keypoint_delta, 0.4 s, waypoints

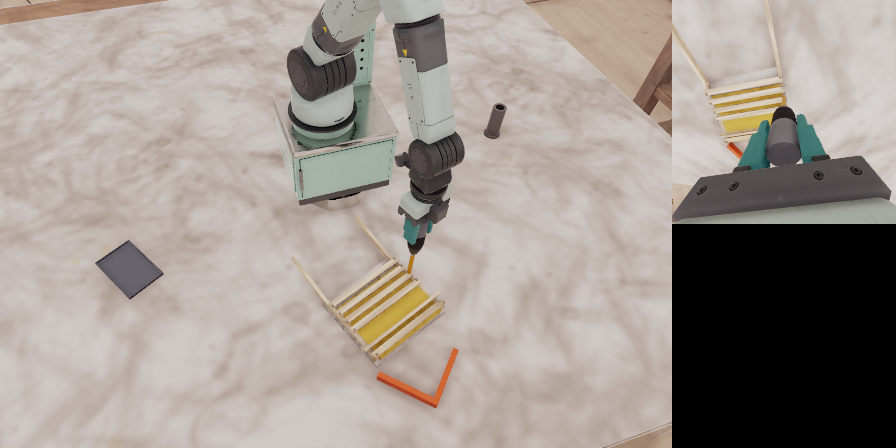R 172 816 630, -1 100 1, 78 0 63, 36. Camera 1010, 0 78 62, 100 0 0

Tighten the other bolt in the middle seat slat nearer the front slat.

R501505501528500523473499478
